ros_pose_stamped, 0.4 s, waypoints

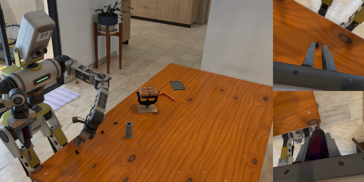R 303 -292 224, 1 0 -100, -5 -100 0, 32. L 392 -56 77, -50 -14 -85, -27 96 0, 17. Base. Camera 1190 -887 993, -43 77 -47, 86 50 3
right_pose: {position: {x: 0.3030, y: -0.2916, z: 0.2241}, orientation: {x: -1.000, y: 0.025, z: -0.005, w: 0.001}}
right_gripper: {position: 0.0323}
left_pose: {position: {x: 0.3919, y: -0.0561, z: 0.0767}, orientation: {x: 0.129, y: -0.954, z: 0.037, w: 0.267}}
left_gripper: {position: 0.0166}
base: {forward: 0.0000, left: 0.0000, turn_left: 0.000}

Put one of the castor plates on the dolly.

right_pose: {position: {x: 0.3030, y: -0.2903, z: 0.2250}, orientation: {x: -1.000, y: 0.028, z: 0.000, w: 0.003}}
right_gripper: {position: 0.0222}
left_pose: {position: {x: 0.3953, y: -0.0541, z: 0.0647}, orientation: {x: 0.115, y: -0.959, z: 0.033, w: 0.257}}
